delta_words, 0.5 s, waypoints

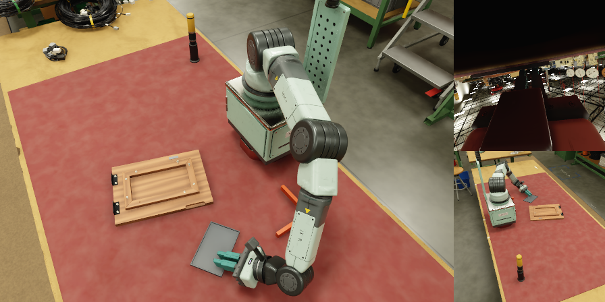R -26 906 383, -82 44 37, -42 -1 -91, 13. Camera 1690, -1 76 65, 100 1 0

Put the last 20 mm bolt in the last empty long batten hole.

R down 3
